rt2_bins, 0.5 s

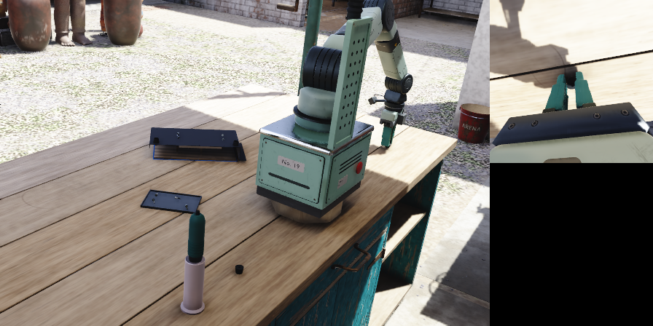R 4 -603 787, 0 0 -100, 0 -100 0, 18. Camera -594 1245 1478, 50 -77 -40, -82 -57 8

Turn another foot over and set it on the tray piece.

0 124 127 130 128 54 128 255
